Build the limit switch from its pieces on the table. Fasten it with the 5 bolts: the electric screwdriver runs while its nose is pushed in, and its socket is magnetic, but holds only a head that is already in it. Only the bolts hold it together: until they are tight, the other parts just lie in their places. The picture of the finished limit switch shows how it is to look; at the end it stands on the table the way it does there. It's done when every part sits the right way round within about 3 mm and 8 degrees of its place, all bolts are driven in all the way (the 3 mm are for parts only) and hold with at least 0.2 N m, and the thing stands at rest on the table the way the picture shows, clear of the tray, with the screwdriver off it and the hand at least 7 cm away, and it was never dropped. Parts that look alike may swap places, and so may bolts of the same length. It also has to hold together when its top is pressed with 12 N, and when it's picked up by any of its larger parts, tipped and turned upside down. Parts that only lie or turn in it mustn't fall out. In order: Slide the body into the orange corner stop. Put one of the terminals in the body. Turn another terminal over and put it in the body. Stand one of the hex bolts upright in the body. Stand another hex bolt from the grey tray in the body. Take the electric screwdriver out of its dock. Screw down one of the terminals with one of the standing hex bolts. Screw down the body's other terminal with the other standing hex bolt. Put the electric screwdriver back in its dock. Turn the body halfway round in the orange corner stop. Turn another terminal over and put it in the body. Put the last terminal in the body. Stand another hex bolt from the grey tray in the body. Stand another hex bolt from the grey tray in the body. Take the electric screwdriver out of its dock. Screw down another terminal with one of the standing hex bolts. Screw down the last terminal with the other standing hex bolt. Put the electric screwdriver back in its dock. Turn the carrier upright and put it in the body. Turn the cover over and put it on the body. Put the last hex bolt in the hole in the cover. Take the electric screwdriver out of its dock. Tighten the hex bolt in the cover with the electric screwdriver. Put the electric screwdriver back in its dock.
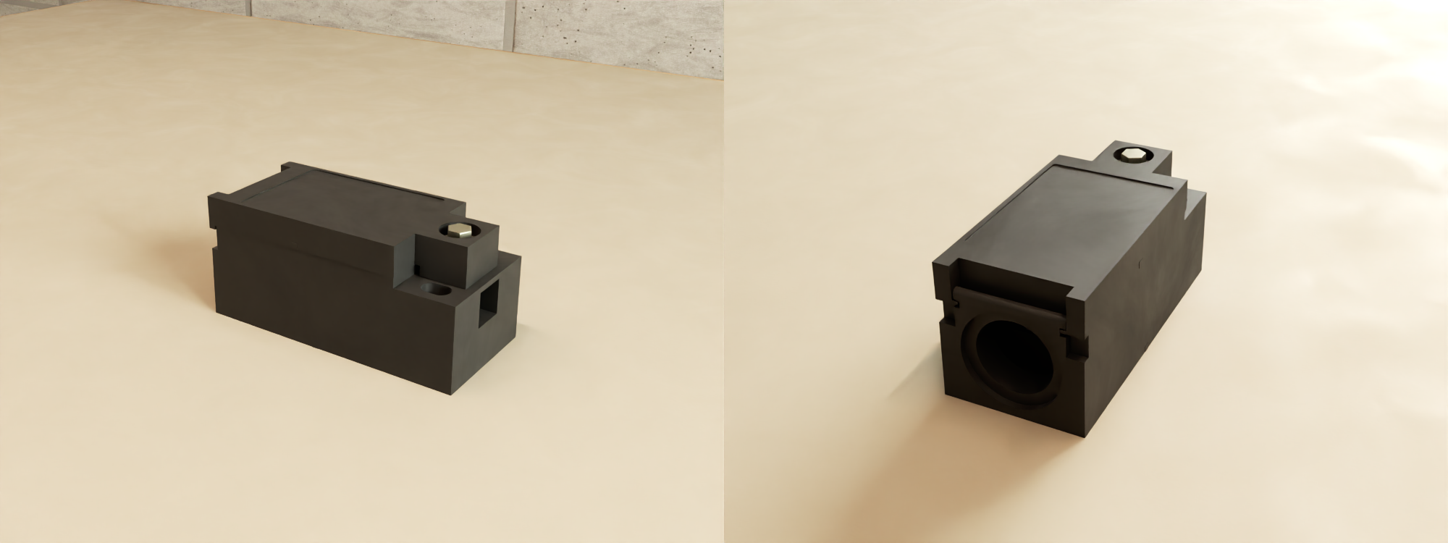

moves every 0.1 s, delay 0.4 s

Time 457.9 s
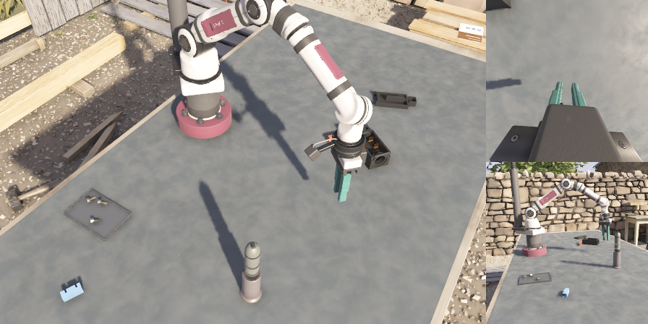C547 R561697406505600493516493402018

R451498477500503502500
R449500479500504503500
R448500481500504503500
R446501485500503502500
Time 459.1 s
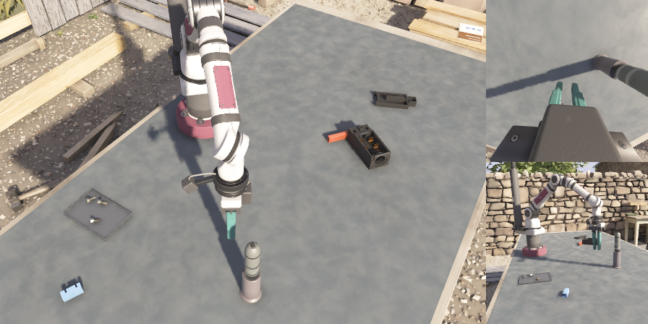C547 R496696381498600495502495400018

R444505511503503502500
R446506514503504502500
R447506517503504501500
R448507520503503501500
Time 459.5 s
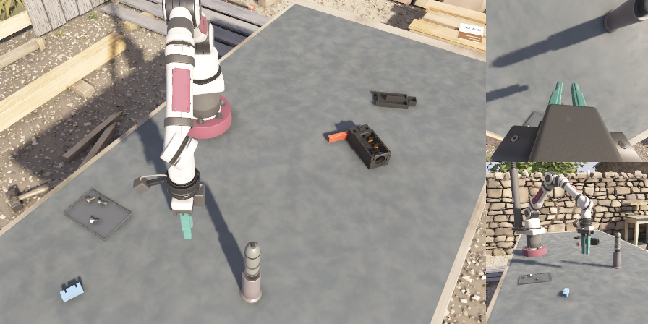C547 R472697383497600498497498400018

R450509523504503501500
R452508526504503500500
R454507529504504499500
R456508532504504499500
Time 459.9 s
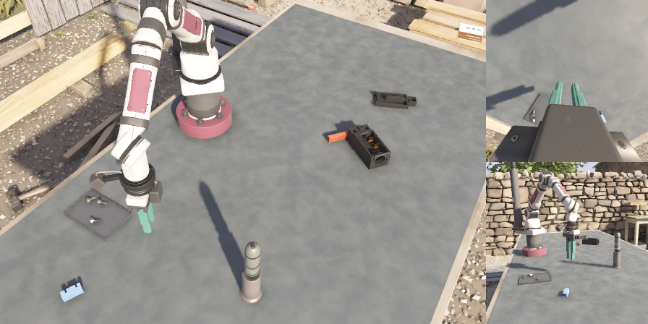C547 R449699389497600502492502400018

R458510534505503499500
R464511533504503499500
R471510531504503499500
R480508524
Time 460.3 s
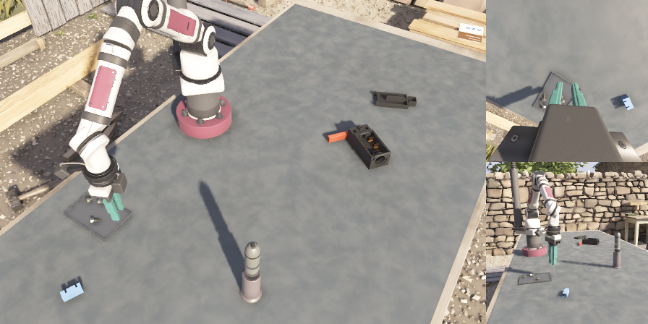C547 R431702399498600507488506401018

R487506516502501500500
R494503508
hold
hold
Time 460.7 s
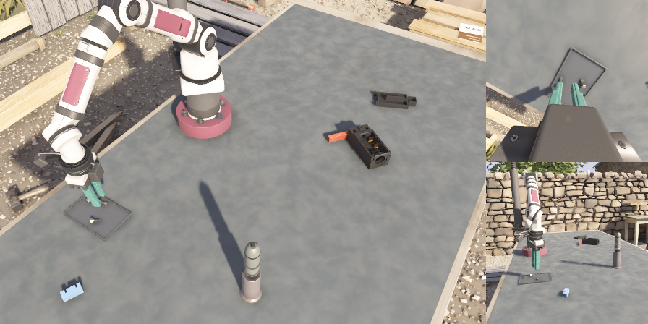C547 R415707414502599512483513402018

R500500500
hold
hold
hold
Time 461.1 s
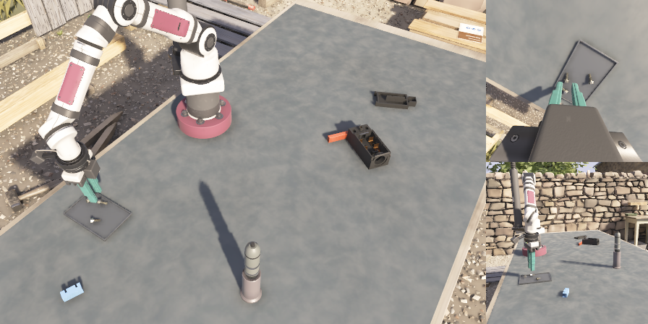C547 R413708417502599513482514402018

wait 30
R499507502
R498522504500501500500
R498529505
R499520504500501500500
R500507502
R500501500
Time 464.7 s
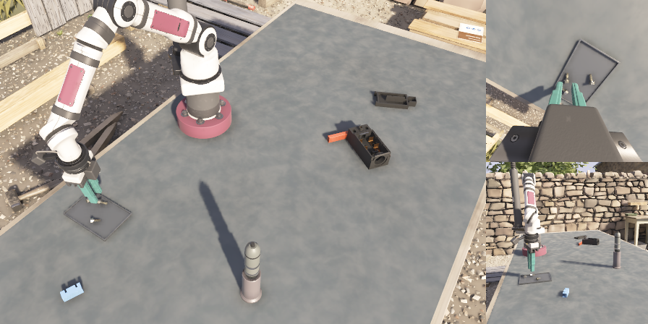C547 R412710418502599514482514403018

hold
hold
hold
hold
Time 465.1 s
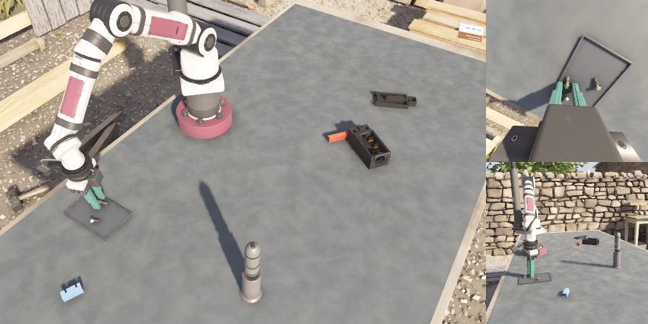C547 R412717419502599514481514403018

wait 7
R500500500500500500482
hold
hold
hold
hold
R500497500
R502494500
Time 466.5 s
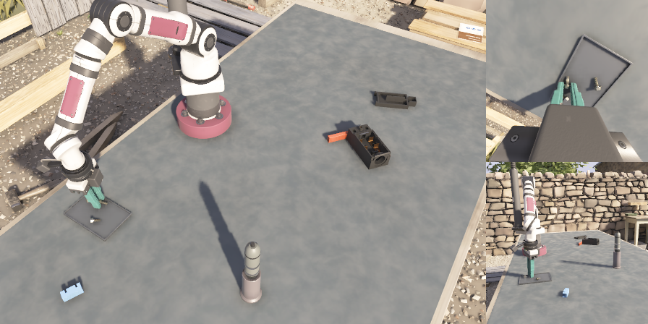C547 R412717419502599514481514403014

R509490499501502499500
R517489497502504498500
R529491495503507496500
R539493494504510495500
R549495494505512495500
R556497494506513494500
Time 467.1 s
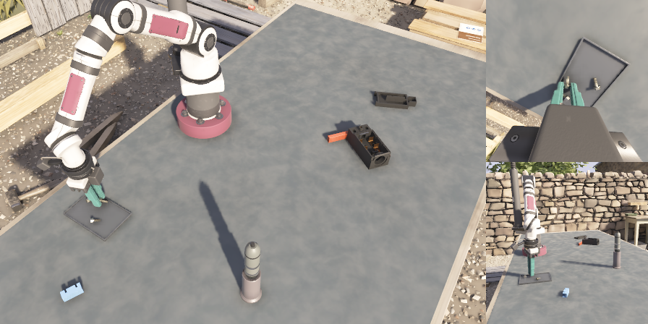C547 R414715419502599514480514403014

R558499495507514494500
R558500497508514494500
R558499500509514495500
R557498502510514496500
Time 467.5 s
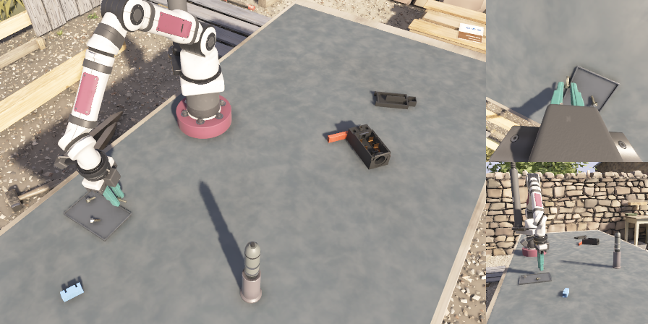C547 R429712416509598518468521407014

R556497504511514496500
R556497506511514497500
R557496508512514497500
R558495509513513498500
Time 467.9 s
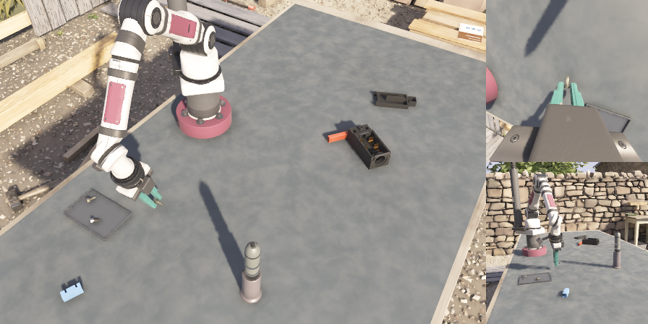C547 R453711415520594526453533418014

R557495510514513499500
R556496512514513500500
R555496515515512500500
R555496517516512501500
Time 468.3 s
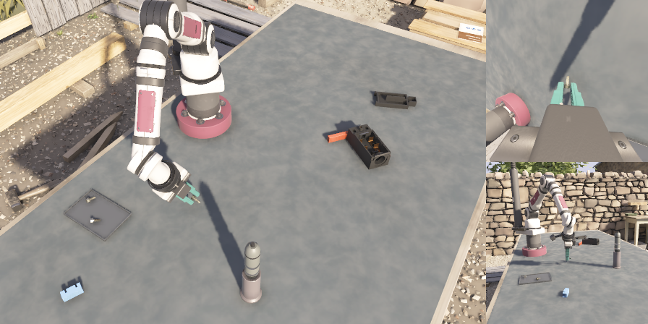C547 R477710417529589536439546435014

R554496519516511502500
R554496522516511503500
R553496523517511504500
R551496524517510505500
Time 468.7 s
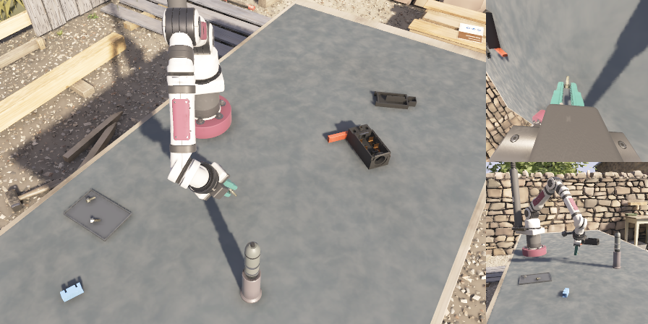C547 R501708422535581548429556458014

R550494526517509506500
R549493528518509507500
R549494529518509507500
R549496529518508508500
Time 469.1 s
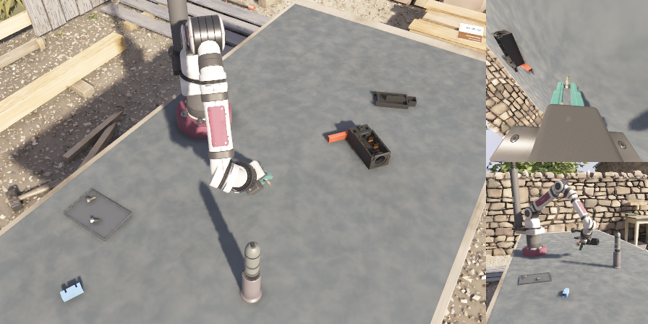C547 R523706431539570560421558483014

R548496530518507509500
R546496531518507510500
R544496533518506511500
R543497536518505511500
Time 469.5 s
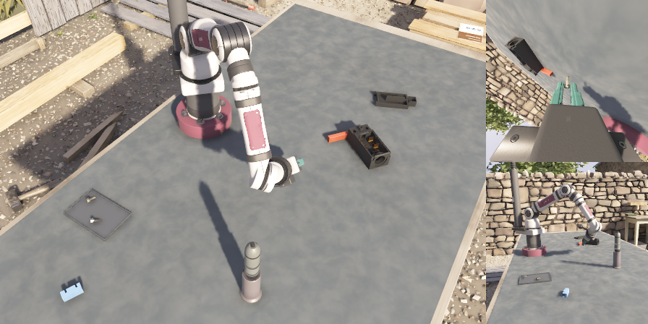C547 R544704443540558571414551507014

R543497537517504511500
R542497537517503511500
R536497534515503511500
R529498529513502510500
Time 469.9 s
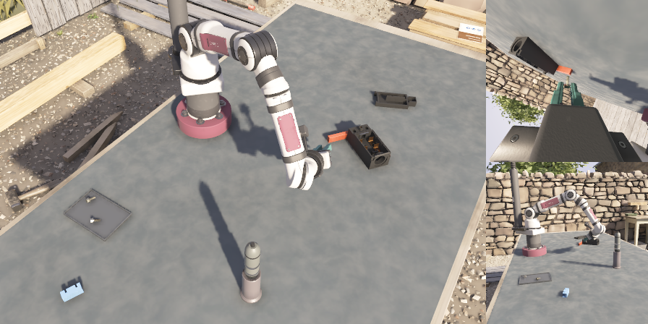C547 R564702456538545581409532525014

R520498521509502507500
R513499514506501504500
R507500506
R503500502
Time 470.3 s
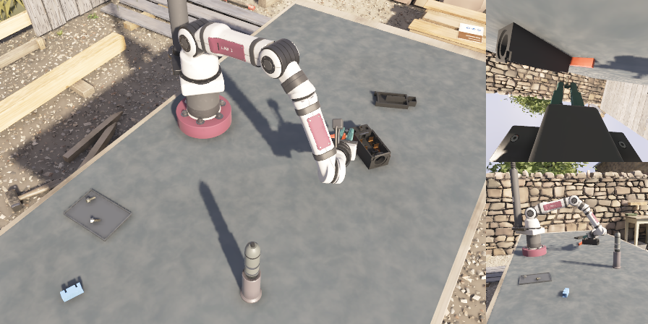C547 R581701472534531589406509533014

hold
hold
hold
hold
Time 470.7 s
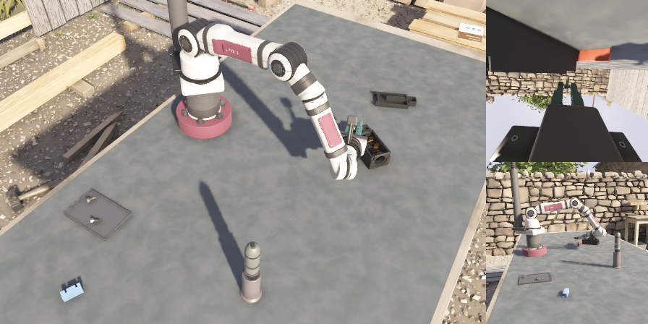C547 R587700478533525591406499535014

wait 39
R500502500
R500505501501500500500
R501505501
R501503501501501499500
hold
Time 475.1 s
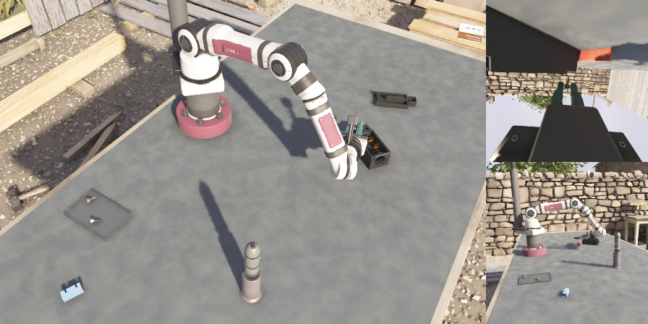C547 R587700478534525591406500535014

R499500500500500500500
hold
R500500500
hold
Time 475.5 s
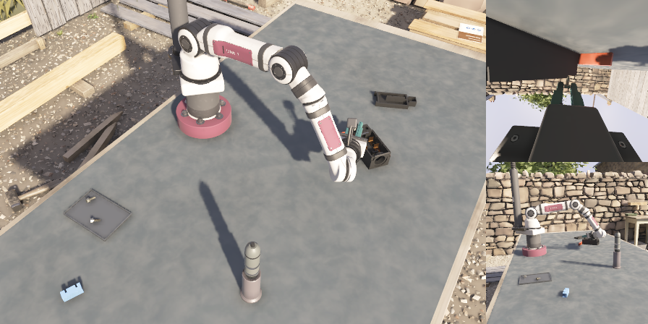C547 R587702479534523591406500535014

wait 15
R500501500
R500502500
R500503500
R500503500
R500503500
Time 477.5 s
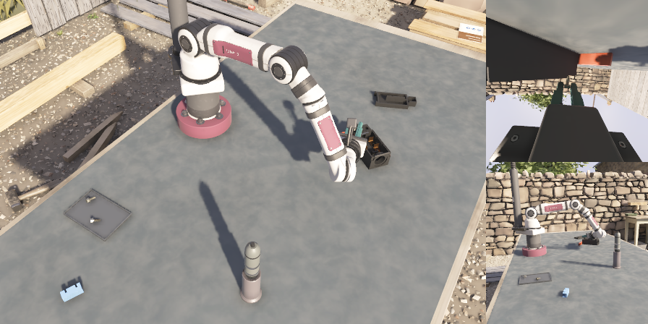C547 R587702479534523591406500535014

R500504500
R500505500
hold
hold
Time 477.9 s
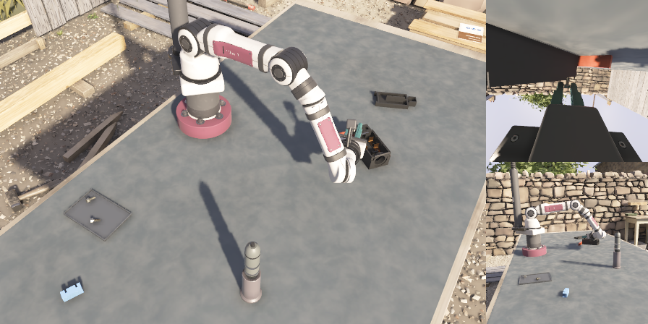C547 R587703479534523591406500535014

hold
hold
hold
hold
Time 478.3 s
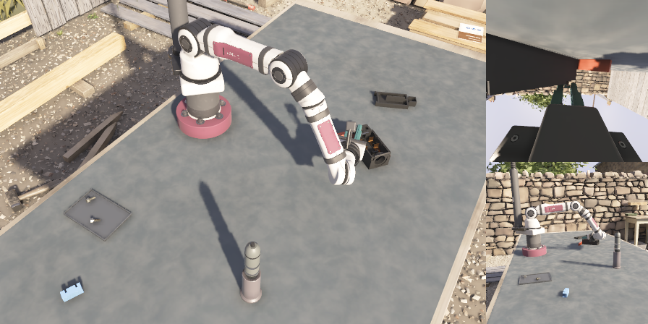C547 R587705479534523591406500535014

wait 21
R500500500500500500514
R500500500500500500505
hold
hold
hold
hold
R500499499
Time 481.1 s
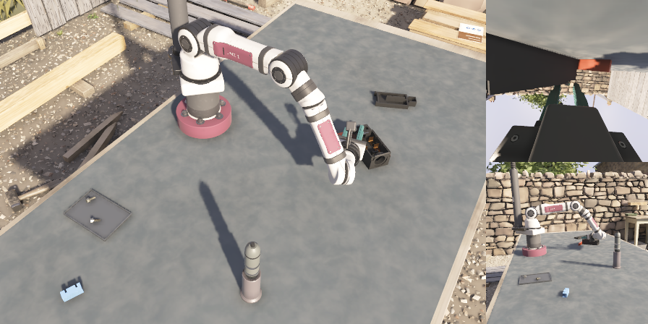C547 R587705479534523591406500535026

R499496496
R498492494
R497490493
R497490493
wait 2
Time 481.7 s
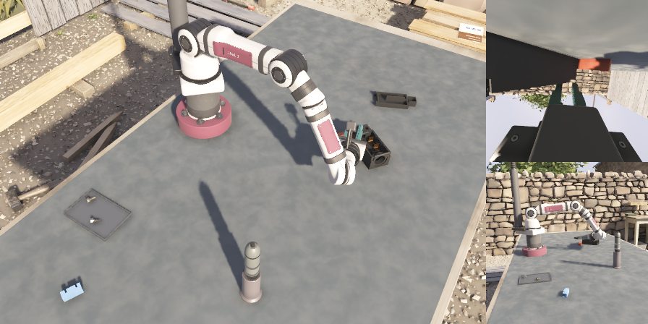C547 R587704478534523591406500535019

R500500500
hold
hold
hold
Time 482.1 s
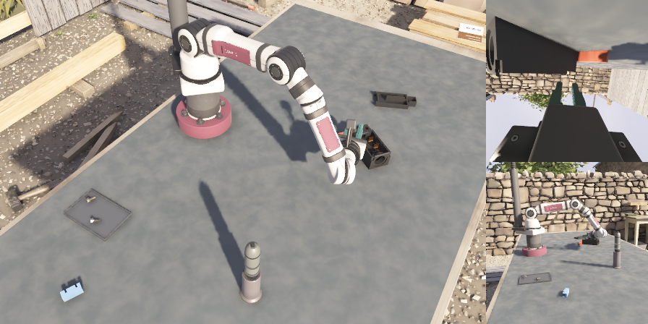C547 R586700475534523591406500535019

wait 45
R498500498500501502500
R494499493501502504500
R488498485502504509500
R481497475502506514500
R473496467502509519500
R467497462503511522500
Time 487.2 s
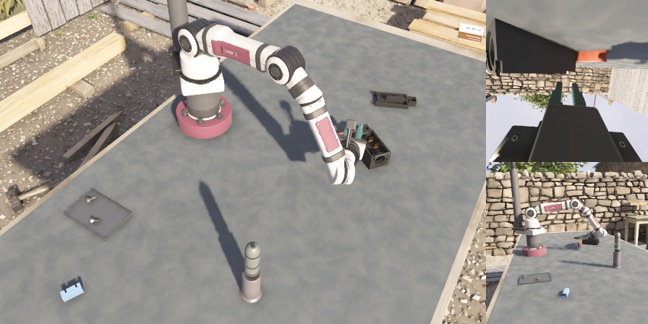C547 R585700475535524591407498536019

R464497461504512524500
R461498462505513524500
R459499463505514524500
R458500463505514524500
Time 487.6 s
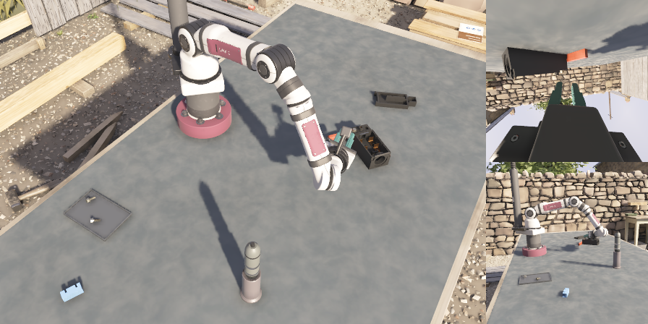C547 R576699463539529587414477546019

R457501465505514524500
R454502467505515524500
R452502469505515523500
R451502470505516522500
